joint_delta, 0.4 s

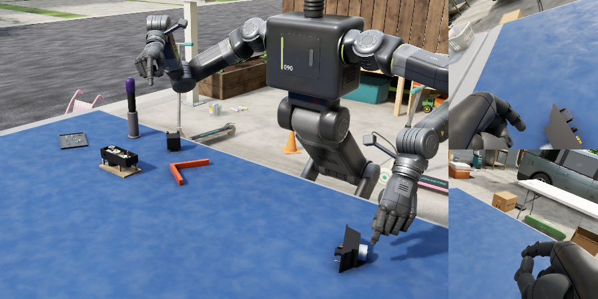R joints 41 47 -5 115 72 -85 25, 477 -244 1053, 9 41 -91, 95 25 20, 0, tips 33 78 94, 29 110 122, 5 40 64, -10 38 59, -22 38 54. L joints 47 81 -59 90 69 -37 47, 498 501 843, 11 -25 -96, -91 -41 0, 32, tips 15 -14 125, 15 -80 125, 7 -44 74, -10 -41 66, -21 -39 60. Torso joints 272. Base. Camera 1417 876 1423, -69 -62 -38, -67 74 0

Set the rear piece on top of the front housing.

Rt500500500i500500500m500500500r500500500l500500501 L478460491476450525532499t500500500i500500500m500500500r500500500l500500500 B500500500
